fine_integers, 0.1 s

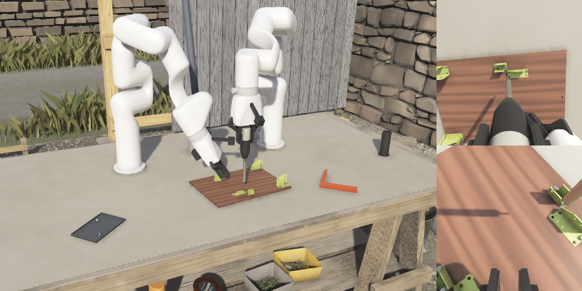R 362 -65 63, 26 46 -85, 86 -51 -2, 16. L 454 -21 221, 0 0 -100, -1 -100 0, 34. Camera 1772 -747 765, -84 40 -36, 43 91 1
36162,-6530,6345,-24166,-13622,-6810,1598,45414,-2143,22147,31390,-103,29,3428

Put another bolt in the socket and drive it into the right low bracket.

36121,-6539,5057,-24144,-13731,-6846,1600,44933,-2153,21170,31392,-103,-5,1989
